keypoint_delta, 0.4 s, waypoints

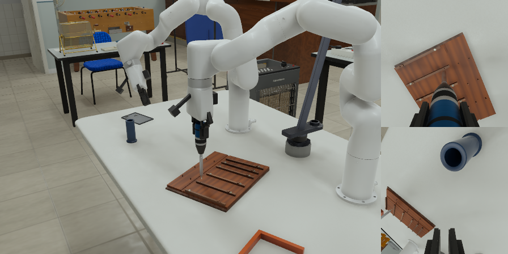R -211 502 1523, 33 83 -45, 9 45 89, 10. L 20 468 1096, 0 100 1, -48 -1 88, 37. Camera 688, -1 39 92, 100 3 0

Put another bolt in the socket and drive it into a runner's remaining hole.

R490493551463520513488508509 L500499500505499491495499508
